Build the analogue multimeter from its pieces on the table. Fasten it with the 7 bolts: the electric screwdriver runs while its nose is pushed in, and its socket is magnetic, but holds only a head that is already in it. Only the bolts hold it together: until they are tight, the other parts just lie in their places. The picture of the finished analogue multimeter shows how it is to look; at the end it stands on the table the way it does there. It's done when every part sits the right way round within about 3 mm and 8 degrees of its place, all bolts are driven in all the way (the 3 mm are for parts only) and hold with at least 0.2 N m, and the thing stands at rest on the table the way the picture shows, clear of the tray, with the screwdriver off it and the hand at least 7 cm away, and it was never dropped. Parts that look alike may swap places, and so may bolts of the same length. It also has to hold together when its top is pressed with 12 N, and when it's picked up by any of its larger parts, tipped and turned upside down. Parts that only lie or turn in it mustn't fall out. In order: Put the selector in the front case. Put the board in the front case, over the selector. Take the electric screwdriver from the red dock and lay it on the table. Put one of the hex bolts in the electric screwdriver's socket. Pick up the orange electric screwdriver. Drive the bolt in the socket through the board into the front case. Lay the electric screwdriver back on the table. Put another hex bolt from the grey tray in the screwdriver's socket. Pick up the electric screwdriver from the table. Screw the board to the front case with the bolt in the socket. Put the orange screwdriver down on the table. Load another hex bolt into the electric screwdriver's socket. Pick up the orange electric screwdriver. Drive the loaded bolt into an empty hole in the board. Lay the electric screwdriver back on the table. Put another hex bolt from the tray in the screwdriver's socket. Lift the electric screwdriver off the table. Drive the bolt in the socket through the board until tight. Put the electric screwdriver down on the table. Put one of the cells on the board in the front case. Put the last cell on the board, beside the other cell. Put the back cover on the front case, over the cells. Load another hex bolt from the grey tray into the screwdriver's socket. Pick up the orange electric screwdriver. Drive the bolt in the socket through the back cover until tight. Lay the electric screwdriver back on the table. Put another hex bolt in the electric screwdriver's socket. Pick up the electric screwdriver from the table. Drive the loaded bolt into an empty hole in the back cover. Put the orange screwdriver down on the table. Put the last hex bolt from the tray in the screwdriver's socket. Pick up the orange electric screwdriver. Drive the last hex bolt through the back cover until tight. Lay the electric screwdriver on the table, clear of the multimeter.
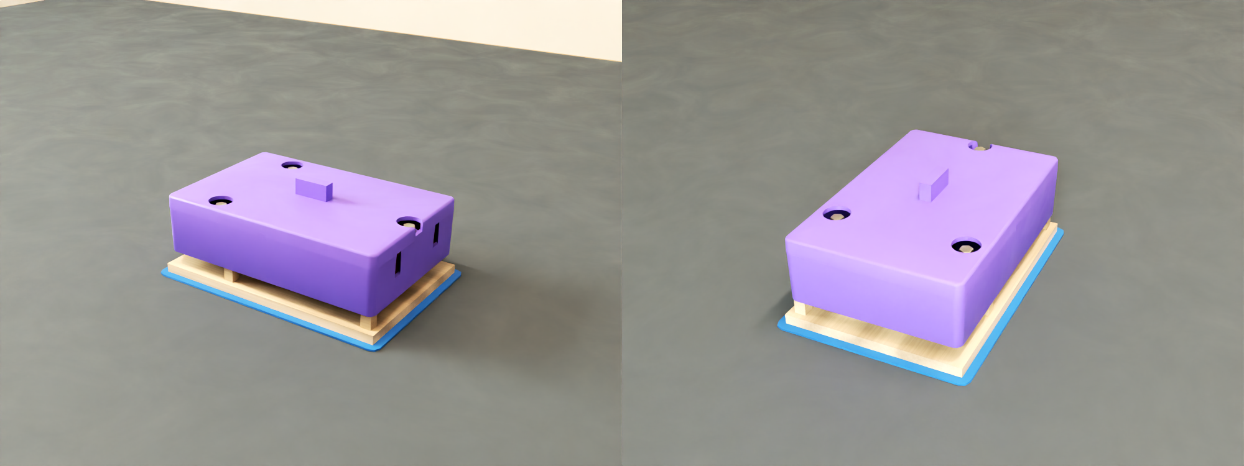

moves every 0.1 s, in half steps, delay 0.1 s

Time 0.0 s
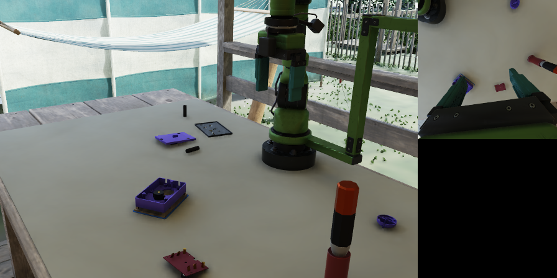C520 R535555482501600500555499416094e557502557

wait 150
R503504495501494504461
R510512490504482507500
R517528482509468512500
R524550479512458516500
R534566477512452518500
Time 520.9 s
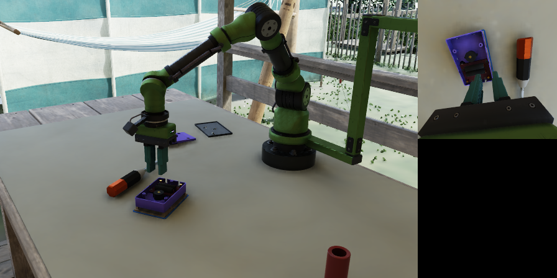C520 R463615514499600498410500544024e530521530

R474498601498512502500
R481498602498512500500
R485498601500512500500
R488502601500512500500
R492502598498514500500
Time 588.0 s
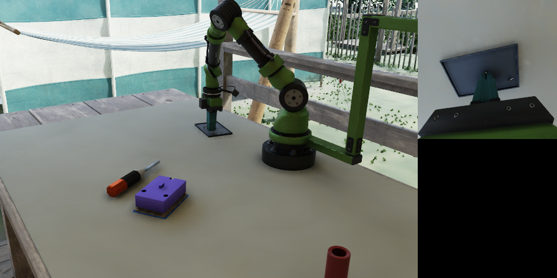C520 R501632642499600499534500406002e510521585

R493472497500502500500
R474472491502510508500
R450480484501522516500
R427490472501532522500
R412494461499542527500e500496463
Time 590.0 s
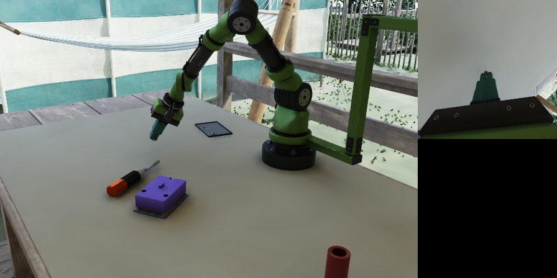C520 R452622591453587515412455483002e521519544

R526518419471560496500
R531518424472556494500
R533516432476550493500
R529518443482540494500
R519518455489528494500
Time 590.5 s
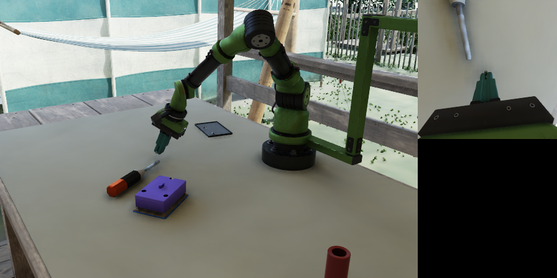C520 R459626570464592514417461539002e529526525

R509512474493514497500
R502506491498504498500
hold
R500500500
hold
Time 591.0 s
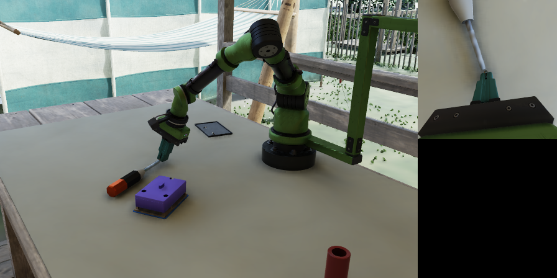C520 R462629564468594513422466552002e532530519

hold
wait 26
R501498496
R500498492
R498500492
R497500495
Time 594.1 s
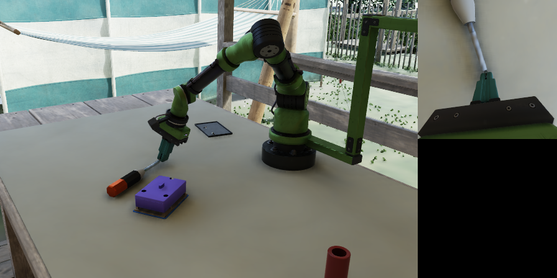C520 R462628563468594513422466552002e532530519

hold
R497500495
R497502495502500500500
R499502496504500497500
R500502498505500497500
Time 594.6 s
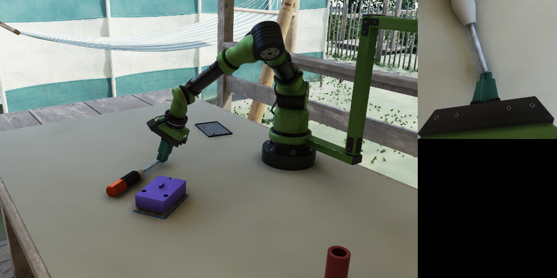C520 R461629562469594515421466552002e532531518

R500502498505500497500
R500502498505498497500
R498502498505500497500
R499502496507500496500
R499500496507500496500
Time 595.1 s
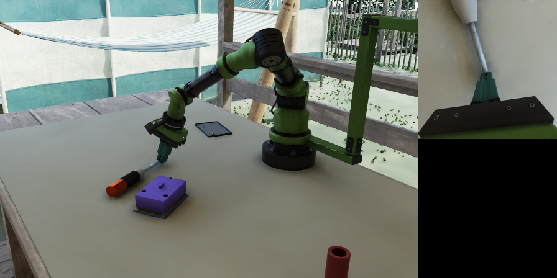C520 R461629562472594520420466550002e533535515

R499498494513498493500
R497496496518498490500
R499496494520500490500
R497496496517500492500
R498496498509500496500
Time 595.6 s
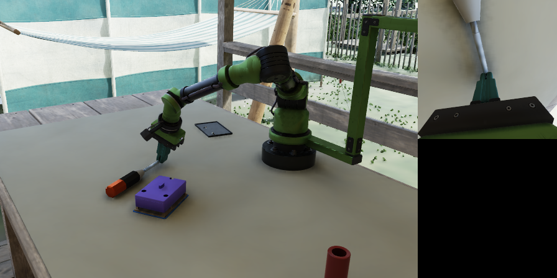C520 R461628562479592534418465544002e535543508

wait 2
R500500498
hold
R500500498500500498507
R500500500494498489500
R498500500487498478500
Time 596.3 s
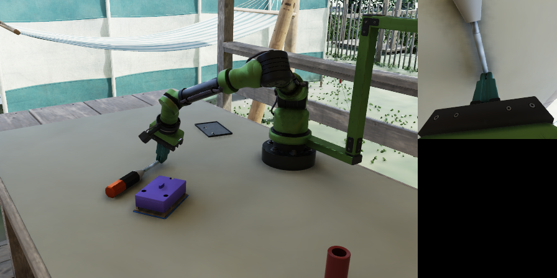C520 R461628562482592536417466544002e536546507

R500500498484500471500
R500498498483500469500
R500498498483500467500
R500498498483500469500
R500500498483500469500
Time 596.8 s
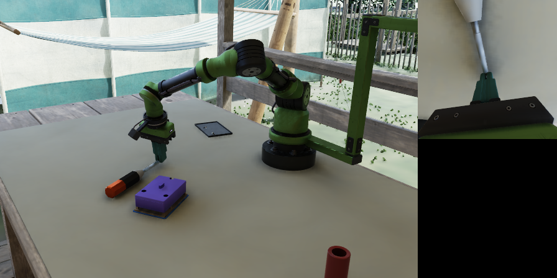C520 R461628561508597522411497546002e522541517

R498500500483500469500
R498500500483500469500
R500500498483500469500
R500500498483500469500
R500502498483502469500
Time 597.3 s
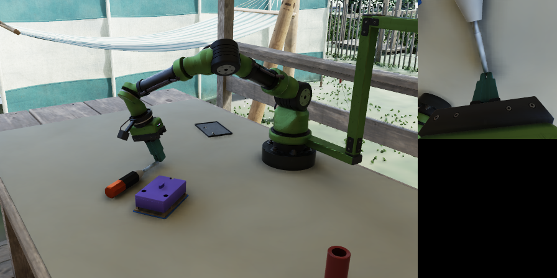C520 R461628561537593507415530543002e508543529

R500502498483502469500
R500500498483500469500
R500500498483500469500
R502502500483500467500
R500502500483500467500
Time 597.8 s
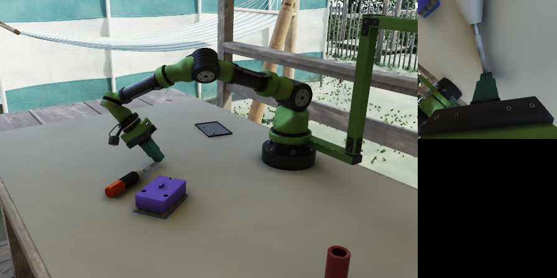C520 R461628561562578494429560537002e495551543

R498502500485500468500
R498502498490502480500
R497502496
hold
hold
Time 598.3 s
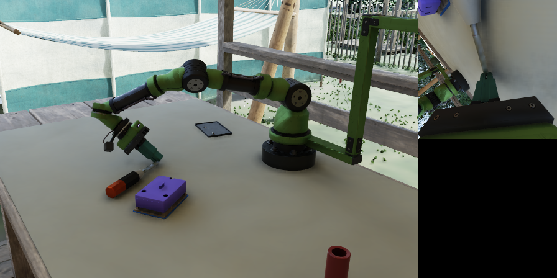C520 R460628561575564487441575530002e488561556

hold
hold
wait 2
R501500496500500502500
R501500496504500511500
R501500496511500524514
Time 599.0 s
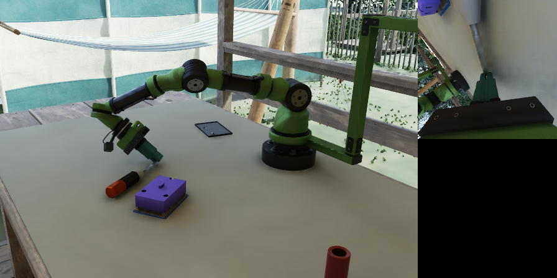C520 R460628561575565487441575530002e488561556

R500500498517500531507
R500500498517500533516
R498498498511500522500
R498498498504500509500
hold
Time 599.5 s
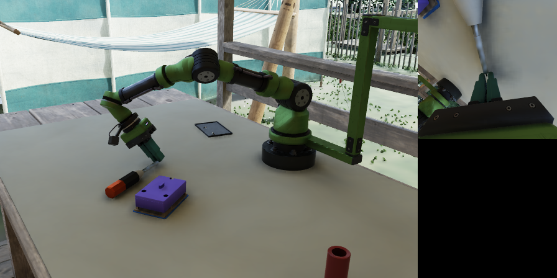C520 R460628560559581496426556538008e495551543

hold
hold
hold
hold
hold
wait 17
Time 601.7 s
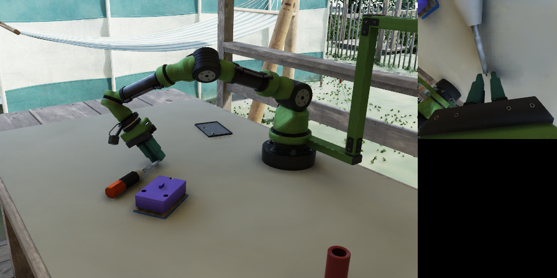C520 R460628561558582496425555538018e496551542

hold
hold
hold
hold
hold
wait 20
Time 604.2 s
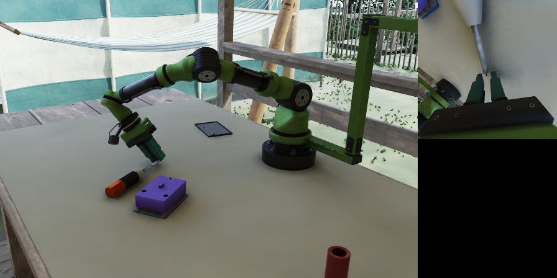C520 R460628561558582496425555538018e496551542

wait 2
R498498500
R492486500
R485474497502500502500
R481468488507500503500
R478470474514498507532
R469476451525496513500
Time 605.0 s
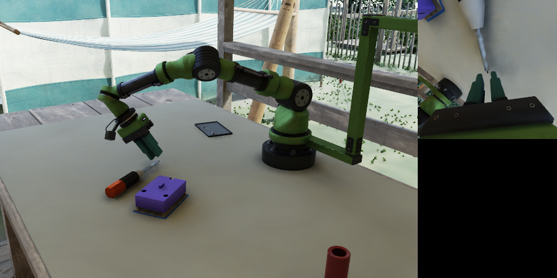C520 R458624560557582498425553539018e496550543

R461484433537494519500
R458494419540494524500
R461500414539494529500
R468502415535494529500
R473504422529494529500
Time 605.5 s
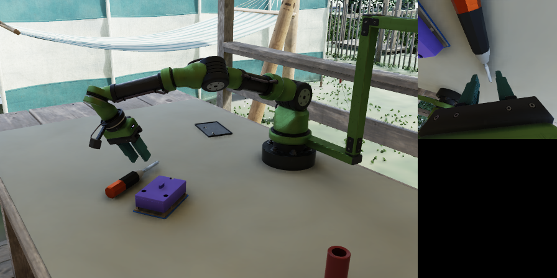C520 R448620541541587527416525548045e501555529

R479506437521494524500
R486506454514496518500
R493504477
hold
hold
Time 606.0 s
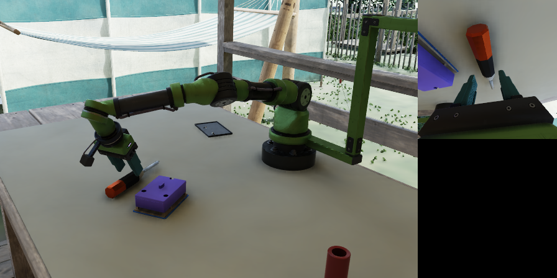C520 R443621527523587544411500546050e505562522

hold
hold
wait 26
R500506500
R498518500
R498528500
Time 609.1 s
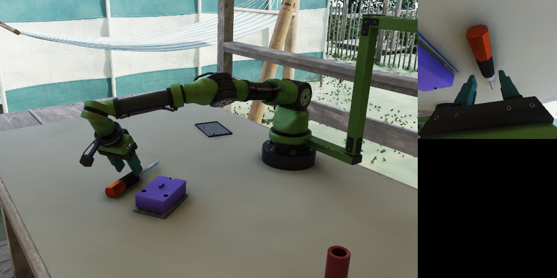C520 R443622527523587543411500546050e505562522

R498530500
R500528500
R502526500e503518493
R502520500
hold
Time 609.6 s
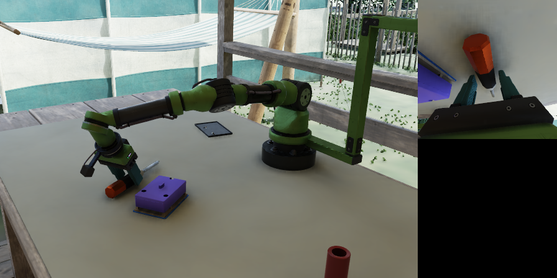C520 R443629527523587543412501547050e504567521

hold
R500500498500500500460
R500500498500500500460
R500500500500500500460
hold
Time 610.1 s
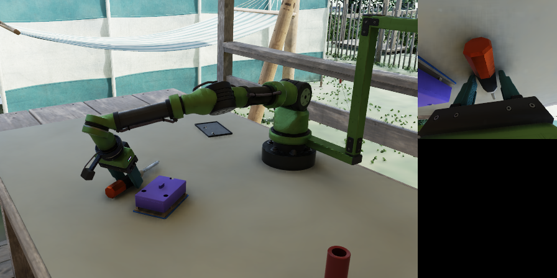C520 R443630527523587544411500547046e504568521

R500500500500500500461
hold
hold
hold
hold
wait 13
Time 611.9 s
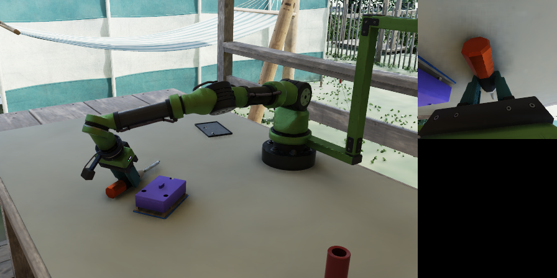C520 R443630527523587544411501546033e504568521

R500500500
hold
hold
hold
hold
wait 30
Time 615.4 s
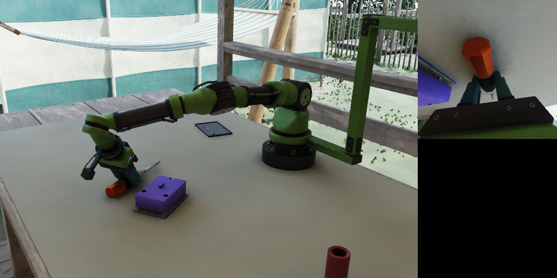C520 R443630527523587544412501547033e504568521

hold
hold
hold
hold
hold
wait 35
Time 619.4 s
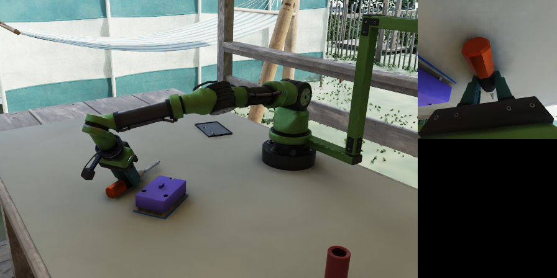C520 R443630527523587544412501547033e504568521

hold
hold
hold
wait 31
R500494500
R502474502498498500500
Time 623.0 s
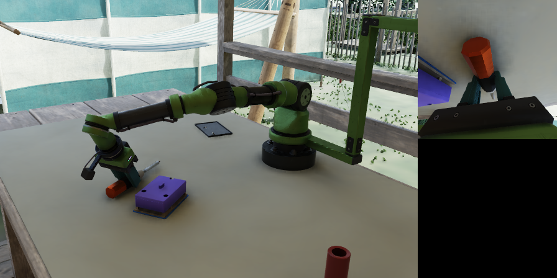C520 R443630527524587544412501547033e504568521

R504452499492494502500
R511438492480488500500
R519434484465484499500
R527432482455480499500
R535430480449480501500
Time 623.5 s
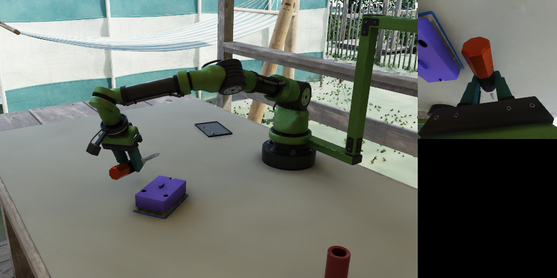C520 R446617525519594528407508537033e510554520

R541424479443480500500
R545420478441480500500
R544424478439482501500
R546432478437486503500
R547436480438488505500
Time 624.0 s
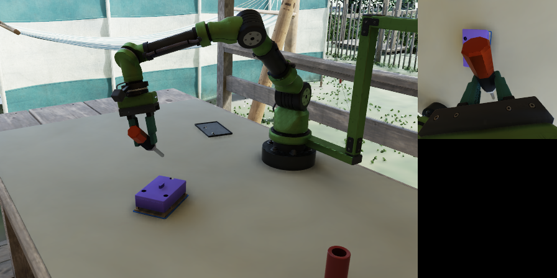C520 R458597519516596477403519511033e523526531

R547440480438490507500e537446560
R545446480437490509500
R541454483439492513500
R536464486446494513500
R532476487451494512500
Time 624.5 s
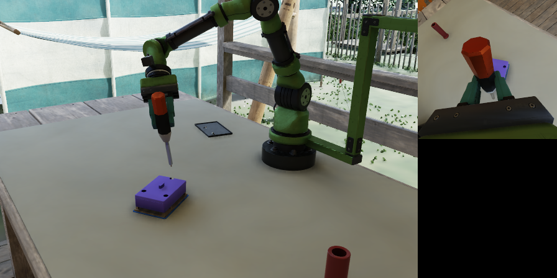C520 R470583514512570429401510493033e532511547

R527492490459494511500
R519502494471496508500
R507504496486498503500
hold
R500500500
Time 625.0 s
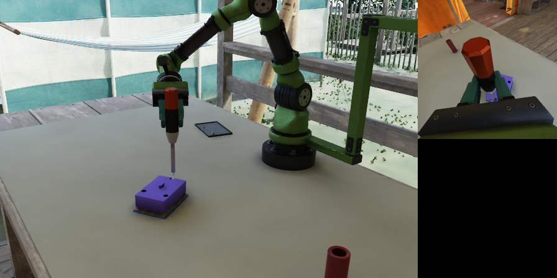C520 R474582512510549413401500489033e532509553

hold
hold
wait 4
R500498500498500500500
hold
hold
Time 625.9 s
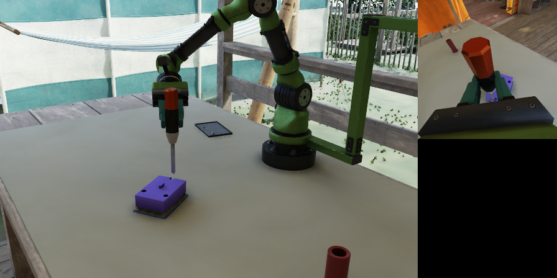C520 R474582512510549413401500489033e532509553

hold
hold
hold
hold
hold
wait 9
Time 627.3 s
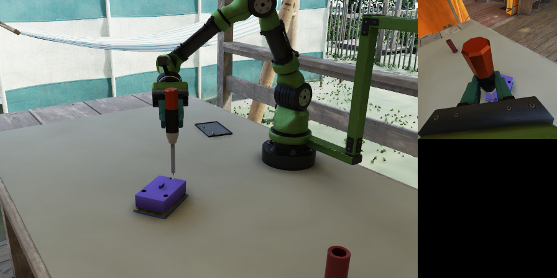C520 R474582512510549413401500489033e532509553

hold
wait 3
R498500500
R496502501
R492504502
R494504501
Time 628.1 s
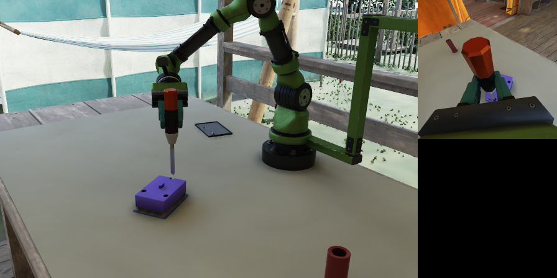C520 R474583512510549413401500489033e531510552

R496504501
R498506500
R498508500
hold
R500502500
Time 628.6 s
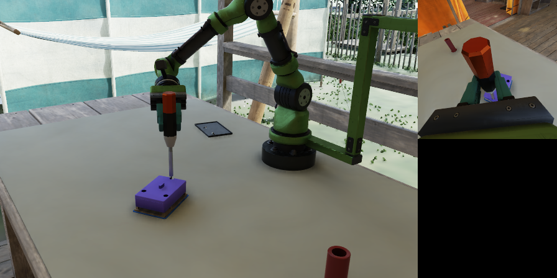C520 R473585512510549413401500489033e529511552

hold
hold
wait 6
R500504502
R500508502
R498510500
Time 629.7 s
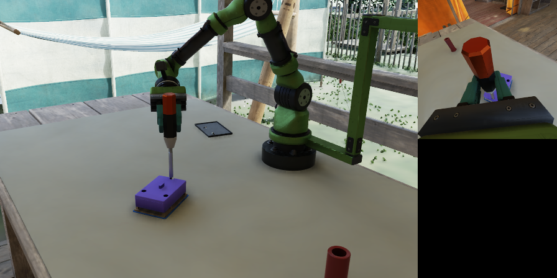C520 R473586512510549413401500489033e529511551

R500510500
hold
hold
R504506501
R504506501
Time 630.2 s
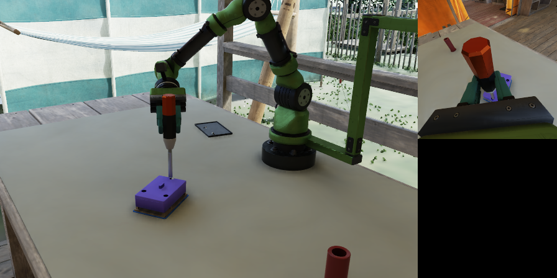C520 R473586513509548413401499489033e528511551

hold
R502506500
R500504500
hold
R500506498
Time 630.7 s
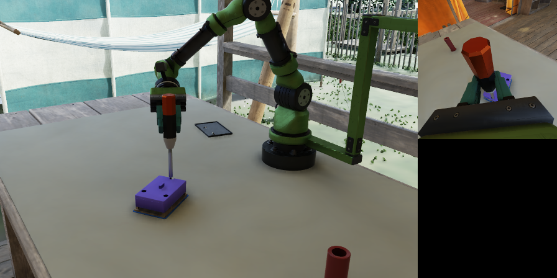C520 R473586513510549413401500489033e528511551

R499506496
hold
R501506496
R503506495
hold
